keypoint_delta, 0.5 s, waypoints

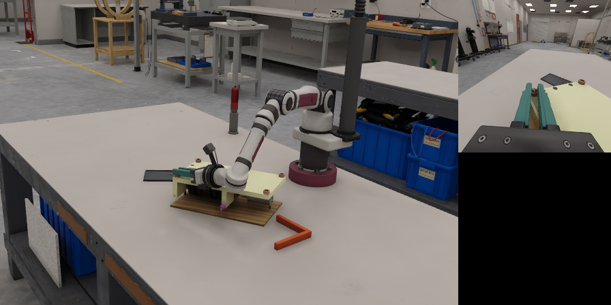R -131 585 1531, -70 19 69, 71 3 71, 12. Camera 699, 1 32 95, 100 -4 0

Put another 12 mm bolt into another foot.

R500502500497496497503496503
